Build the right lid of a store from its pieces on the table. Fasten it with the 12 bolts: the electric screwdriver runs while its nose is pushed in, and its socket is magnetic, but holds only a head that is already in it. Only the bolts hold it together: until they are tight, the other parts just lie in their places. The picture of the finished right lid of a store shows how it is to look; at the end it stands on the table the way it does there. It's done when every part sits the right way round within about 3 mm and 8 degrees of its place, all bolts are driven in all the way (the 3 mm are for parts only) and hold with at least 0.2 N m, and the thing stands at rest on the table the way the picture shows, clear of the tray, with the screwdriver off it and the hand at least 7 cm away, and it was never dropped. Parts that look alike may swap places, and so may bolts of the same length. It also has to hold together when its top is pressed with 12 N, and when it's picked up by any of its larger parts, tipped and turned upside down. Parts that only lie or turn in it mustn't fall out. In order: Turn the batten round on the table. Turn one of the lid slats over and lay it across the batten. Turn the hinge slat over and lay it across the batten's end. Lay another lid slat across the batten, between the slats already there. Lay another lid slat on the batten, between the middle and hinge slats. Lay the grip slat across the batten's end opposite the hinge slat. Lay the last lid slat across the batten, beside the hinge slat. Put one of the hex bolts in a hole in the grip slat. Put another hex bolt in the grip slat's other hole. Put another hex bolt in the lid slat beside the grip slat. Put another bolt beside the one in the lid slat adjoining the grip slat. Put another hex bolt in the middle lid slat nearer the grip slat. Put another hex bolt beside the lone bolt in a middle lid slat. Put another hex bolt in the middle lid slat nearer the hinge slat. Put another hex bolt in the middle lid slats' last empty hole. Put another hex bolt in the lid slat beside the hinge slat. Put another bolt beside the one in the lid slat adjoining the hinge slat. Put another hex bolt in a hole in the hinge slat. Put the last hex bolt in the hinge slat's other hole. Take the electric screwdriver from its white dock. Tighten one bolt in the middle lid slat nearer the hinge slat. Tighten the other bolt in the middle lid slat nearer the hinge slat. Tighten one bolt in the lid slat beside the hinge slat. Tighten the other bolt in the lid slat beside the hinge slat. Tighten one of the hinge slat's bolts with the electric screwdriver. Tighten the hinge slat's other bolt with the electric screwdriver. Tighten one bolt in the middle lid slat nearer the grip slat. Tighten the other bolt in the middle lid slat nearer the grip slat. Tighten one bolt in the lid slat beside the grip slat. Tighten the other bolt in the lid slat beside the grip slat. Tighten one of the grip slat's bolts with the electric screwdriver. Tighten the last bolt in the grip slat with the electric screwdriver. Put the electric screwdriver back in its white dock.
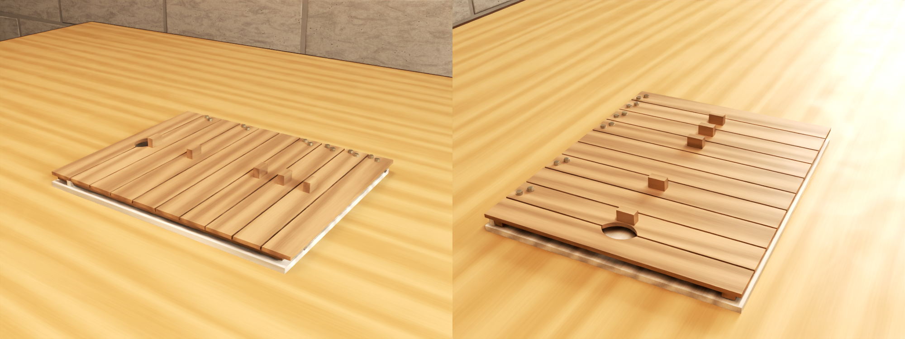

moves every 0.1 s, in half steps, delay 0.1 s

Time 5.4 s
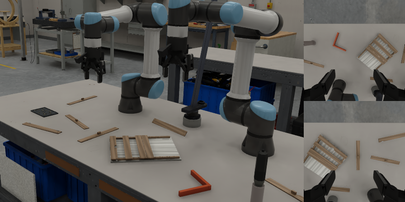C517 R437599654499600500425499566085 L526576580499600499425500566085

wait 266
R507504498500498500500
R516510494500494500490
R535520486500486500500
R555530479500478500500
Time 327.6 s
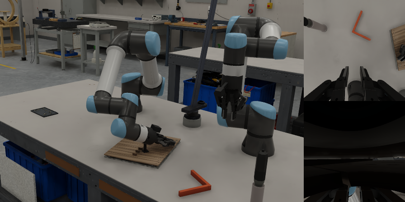C517 R530662630581539544454496589014 L578608569500600498425501566028

R475454516502506507500
R457460530506512510500
R437472544509518515500
R422486554511520519500
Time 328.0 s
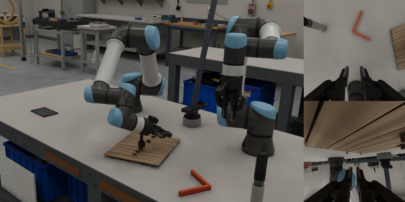C517 R523652634581543540460491591010 L578608569500600498425501566028

R417492557511522519500
R415494558511524519500
R417494557511524521500
R417494559513524522500
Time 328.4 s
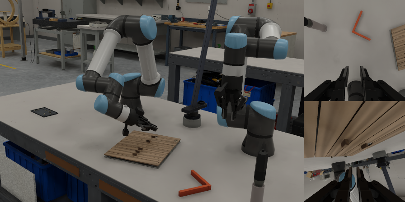C517 R507651645581550531477479595010 L578608569500600498425501566028

R417496559513526520500
R417496559513526520500
R415496558513526520500
R415496558513526520500
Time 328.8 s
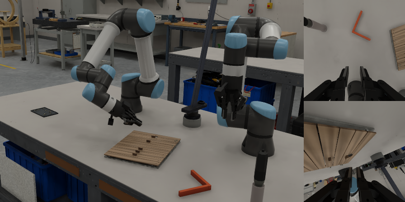C517 R489650658578559520500469595010 L578608569500600498425501566028

R417498559515528521500
R415500558515530521500
R413500558515530521500
R413498558516530519500
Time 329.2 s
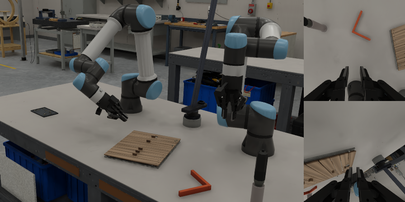C517 R470649671573568509526461588010 L578608569500600498425501566028

R415500557516532519500
R415502557518532519500
R415502557518532517500
R413504558518534517500
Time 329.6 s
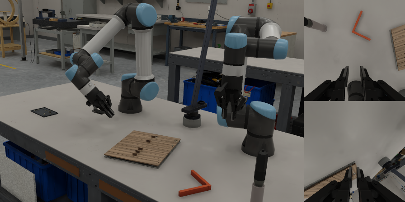C517 R450649686563577500554456571010 L578608569500600498425501566028

R415504558518534517500
R412504560516536517500
R410504561516536517500
R410504559518536517500
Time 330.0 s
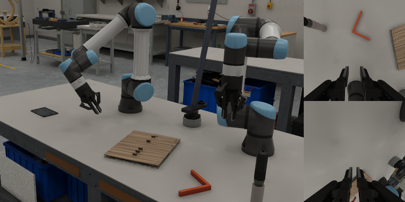C517 R431650699553584493576456548010 L578608569500600498425501566028

R412506560518538517500
R414506560519538515500
R414508560517538515500
R413508558517540515500
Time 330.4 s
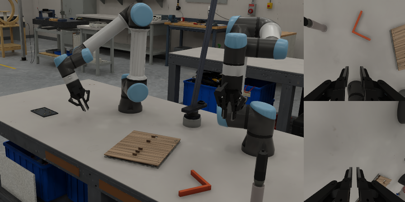C517 R413651712542590491590460518010 L578608569500600498425501566028

R412508560517542515500
R412508560517540515500
R414508560517540515500
R415510558517542515500
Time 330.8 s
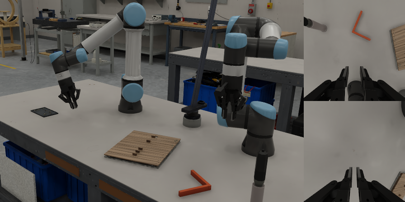C517 R396653724531595490594468489010 L578608569500600498425501566028

R410510559517544515500
R412512560517544515500
R412510560517544515500
R412510560515544512500
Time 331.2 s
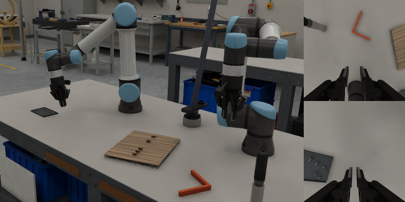C517 R376655739517598494586482452010 L578608569500600498425501566028

R414512560515544512500
R415514558515542514500
R427516549513536512500
R444520539510528509500
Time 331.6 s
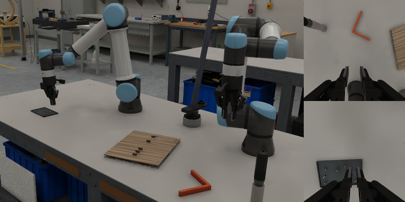C517 R360657750509600499569494428010 L578608569500600498425501566028

R465518522506516508500
R483514508503506505500
R493508502501502502500
hold
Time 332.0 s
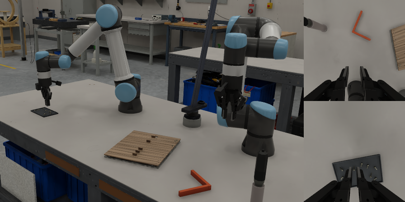C517 R352661756504600503558500419010 L578608569500600498425501566028

hold
hold
hold
hold
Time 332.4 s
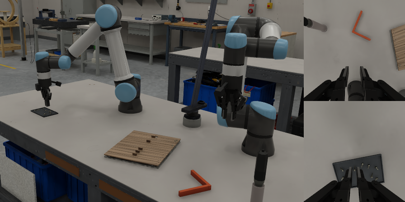C517 R351661756504600503558500418010 L578608569500600498425501566028

hold
hold
hold
hold
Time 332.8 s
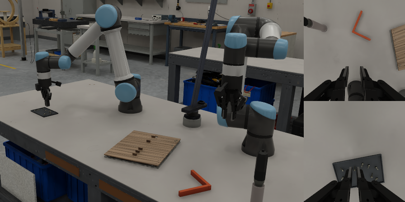C517 R351661756504600504558501419010 L578608569500600498425501566028

hold
hold
hold
hold
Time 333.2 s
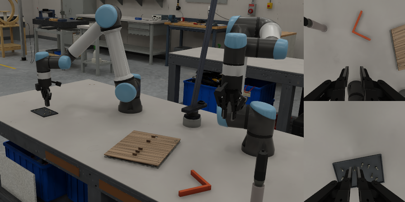C517 R351661756504600503558501419010 L578608569500600498425501566028

hold
hold
hold
hold
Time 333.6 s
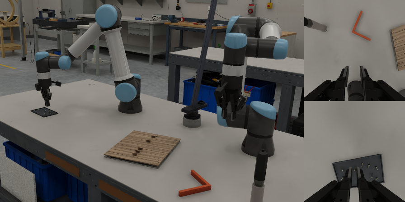C517 R351661756504600503558501419010 L578608569500600498425501566028

hold
hold
hold
hold
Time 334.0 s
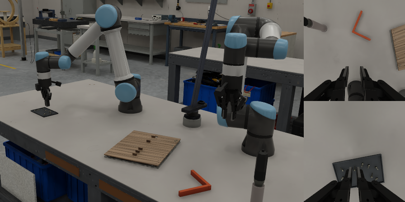C517 R351661756504600503558501419010 L578608569500600498425501566028

hold
hold
hold
hold
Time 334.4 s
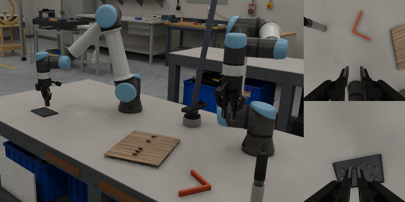C517 R351661756504600503558501419010 L578608569500600498425501566028

hold
hold
hold
hold
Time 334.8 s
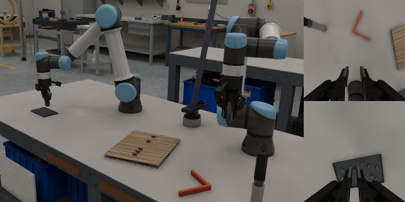C517 R351661756504600503558501419010 L578608569500600498425501566028

hold
hold
hold
hold
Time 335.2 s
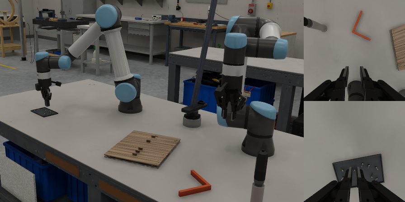C517 R351661756504600503558501419010 L578608569500600498425501566028

hold
hold
hold
hold
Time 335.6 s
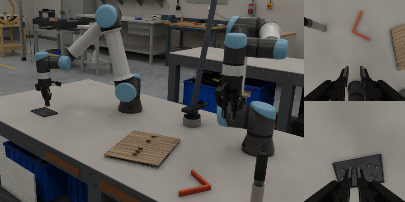C517 R351661756504600503558501419010 L578608569500600498425501566028

hold
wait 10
R495506497
R490514491502502501500
R485524488502504501500
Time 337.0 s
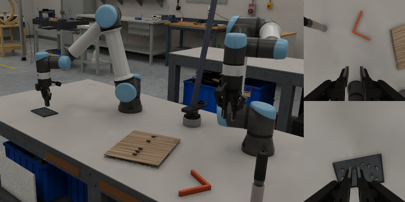C517 R351662756504600504558501418010 L578608569500600498425501566028

R481528485500504500500
R487526488
R493518494
R498512499
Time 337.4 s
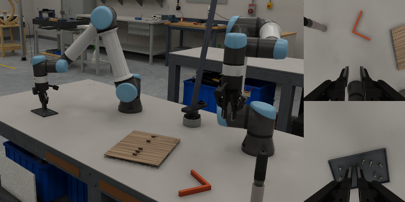C517 R348668753504600504556501417010 L578608569500600498425501566028

R500508500
hold
hold
hold
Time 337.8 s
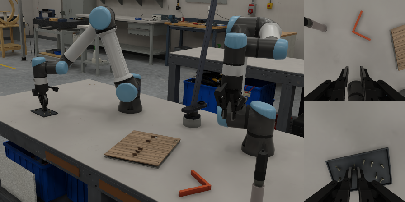C517 R347669753504600504556501417010 L578608569500600498425501566028

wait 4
R500502500500500500490
hold
hold
hold
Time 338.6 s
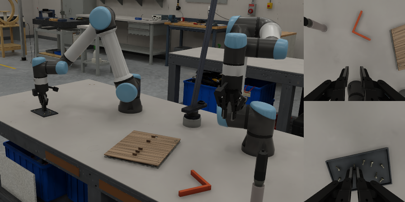C517 R347669753504600504556501417006 L578608569500600498425501566028

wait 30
R500496500
R500486500
R507472496500496500500
R519458489497490497500
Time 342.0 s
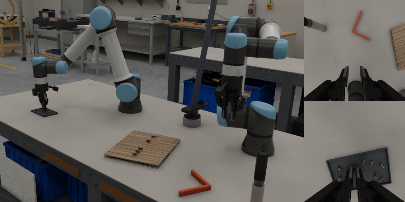C517 R347667753504600504556501417006 L578608569500600498425501566028

R538458475493480494500
R558468459492470490500
R573478449489462487500
R581484442487456486500
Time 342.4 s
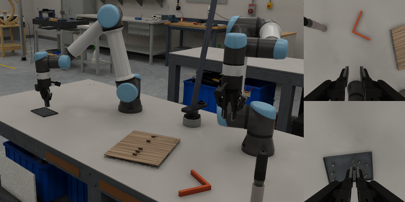C517 R355660748507600501567496426006 L578608569500600498425501566028

R583488441485456486500
R586488438485456486500
R584488439485456486500
R585490442485456486500
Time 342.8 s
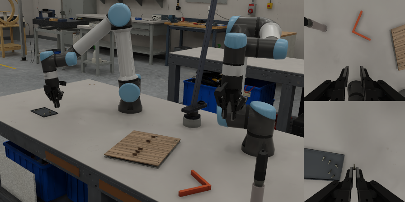C517 R373656735517598495587483453006 L578608569500600498425501566028

R588490440483456485500
R586490440483458485500
R585492442483458485500
R585492442483458485500
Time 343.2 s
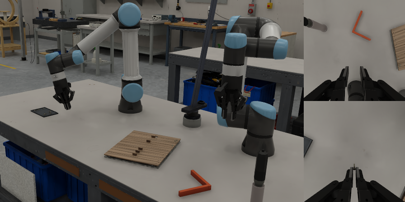C517 R394654720530595492595469490006 L578608569500600498425501566028

R585492442483458485500
R585492443483460485500
R585492443484462483500
R587494442484460483500
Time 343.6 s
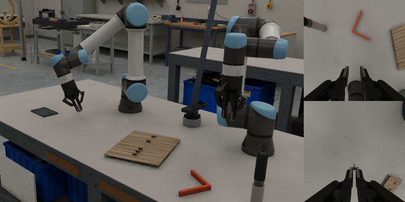C517 R413653707542590492589461523006 L578608569500600498425501566028

R586494440484462483500
R583494441484464483500
R583496441482464483500
R586496440482464483500
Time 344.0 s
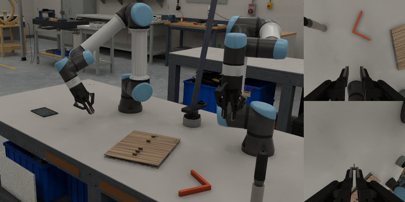C517 R429651696552585496576456548006 L578608569500600498425501566028

R583496441482464483500
R585496442482464483500
R585498442484466481500
R584500439484468481500
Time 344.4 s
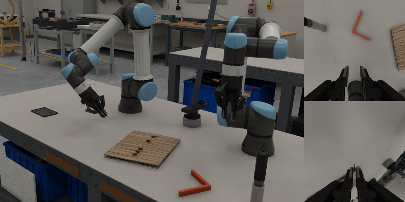C517 R447651683562578502553456572006 L578608569500600498425501566028

R582500441484470481500
R583500441482470481500
R585500442482470481500
R585502443484470481500
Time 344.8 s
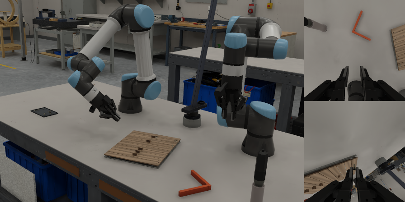C517 R466650670571570510528460587006 L578608569500600498425501566028

R585504442485470479500
R583504441485472479500
R583504441485474479500
R585504442485474479500
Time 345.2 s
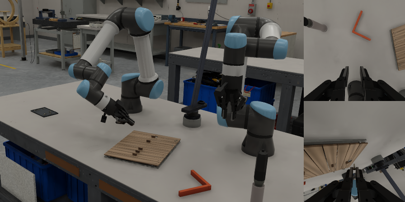C517 R486651656577561521499469595006 L578608569500600498425501566028

R583504441485474478500
R583504441487476478500
R583506441487476478500
R585508442487478478500
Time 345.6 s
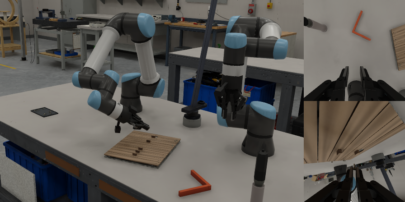C517 R505651644580551531476481595006 L578608569500600498425501566028

R585510442489478479500
R578510446489480481500
R567516455490482483500
R548526465493488486500
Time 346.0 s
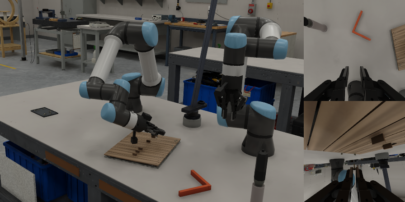C517 R522653632581543540458494591006 L578608569500600498425501566028

R528532478496494491500
R513532489
R503526495
R499516498
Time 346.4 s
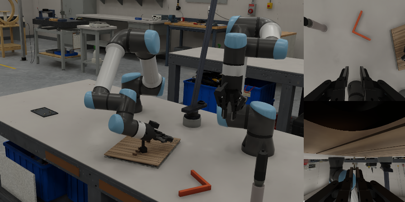C517 R528660628581539543454499589006 L578608569500600498425501566028

R498506499
hold
hold
hold
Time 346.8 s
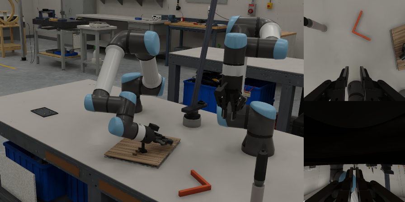C517 R527661628581540543454499589006 L578608569500600498425501566028

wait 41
R500502500
R500504500
R500504500
R499504498
hold
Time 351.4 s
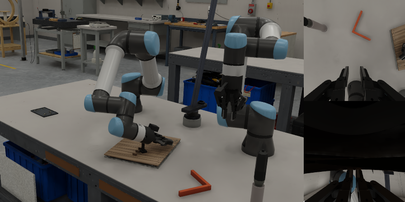C517 R527662628581540543454499589006 L578608569500600498425501566028

hold
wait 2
R499502502
hold
hold
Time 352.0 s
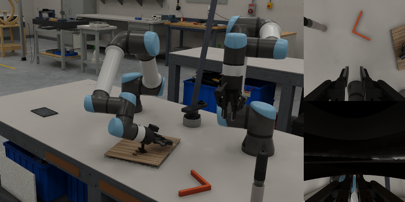C517 R527662628581540543454499589006 L578608569500600498425501566028

R502500499
hold
hold
R500502500
